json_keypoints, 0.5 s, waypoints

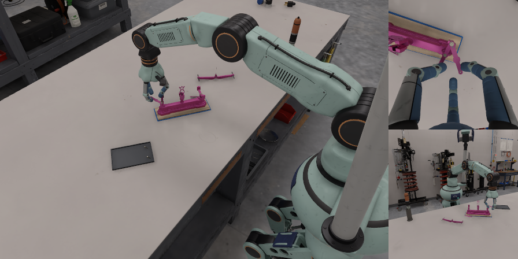R 664 32 86, 0 1 -100, 75 66 0, 32, tips 0 -24 146, 21 12 147, -20 12 146. Base. Camera -14 649 836, 42 -54 -73, -79 -61 -1
{"arm": {"points": [664.6, 31.7, 206.2, 644.8, 15.3, 86.1, 683.6, 49.6, 86.2], "thumb": [0.0, -23.5, 146.4], "index": [21.3, 12.2, 147.0], "middle": [-20.4, 11.8, 146.4]}, "base": [0.0, 0.0, 0.000]}

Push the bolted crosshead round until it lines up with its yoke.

{"arm": {"points": [664.7, 29.4, 206.1, 650.7, 17.9, 86.1, 678.1, 42.1, 86.1], "thumb": [0.0, -23.6, 146.4], "index": [13.2, 6.0, 143.1], "middle": [-21.1, 12.3, 146.3]}}
